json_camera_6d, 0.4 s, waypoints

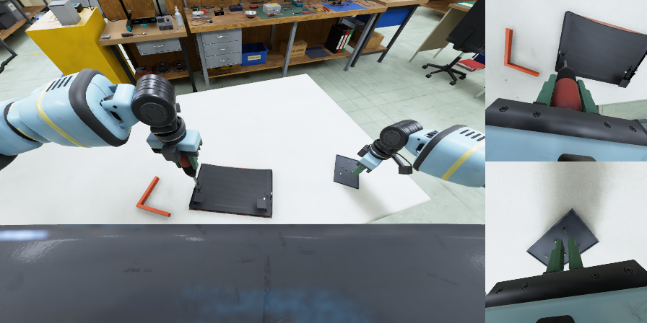R 453 37 636, 1 56 83, -77 53 -35, 9. L -160 8 469, 0 57 82, 99 9 -6, 36. Base. Head 0 56. Camera 1365, 0 -56 -83
{"right": {"position": [0.453, 0.037, 0.636], "rotation": [0.634, 0.641, -0.433, -0.773, 0.530, -0.348], "gripper": 0.009}, "left": {"position": [-0.160, 0.008, 0.469], "rotation": [0.107, -0.817, 0.566, 0.994, 0.089, -0.059], "gripper": 0.036}, "base": [0.000, 0.000, 0.000], "head": [-0.002, 0.978]}

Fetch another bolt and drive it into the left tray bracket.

{"right": {"position": [0.453, 0.044, 0.647], "rotation": [0.630, 0.645, -0.433, -0.777, 0.525, -0.348], "gripper": 0.010}, "left": {"position": [-0.160, 0.007, 0.468], "rotation": [0.107, -0.817, 0.566, 0.994, 0.089, -0.058], "gripper": 0.000}, "base": [0.000, 0.000, 0.000], "head": [-0.001, 0.978]}
